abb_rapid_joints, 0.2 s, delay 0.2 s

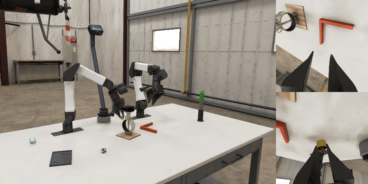R joints 63 0 118 37 66 -68, 191 31 78, -18 53 -83, -71 -65 -26, 21. L joints 5 -22 115 61 70 15, 283 211 170, 38 -38 -85, -1 91 -41, 39. Camera 1438 -815 511, -77 61 -17, 62 79 2
T_ROB_R: MoveAbsJ [63.4,-0.1,117.8,37.1,66.4,-67.8], vmax, fine, tool0;
T_ROB_R: g_MoveTo 20.7;
T_ROB_L: MoveAbsJ [5.2,-22.2,115.4,60.9,70.1,15.2], vmax, fine, tool0;
T_ROB_L: g_MoveTo 38.8;

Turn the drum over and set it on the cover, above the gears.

T_ROB_R: MoveAbsJ [65.0,-8.1,125.6,27.8,69.7,-76.0], vmax, fine, tool0;
T_ROB_R: g_MoveTo 10.7;
T_ROB_L: MoveAbsJ [7.8,-21.5,118.9,58.5,61.3,28.7], vmax, fine, tool0;
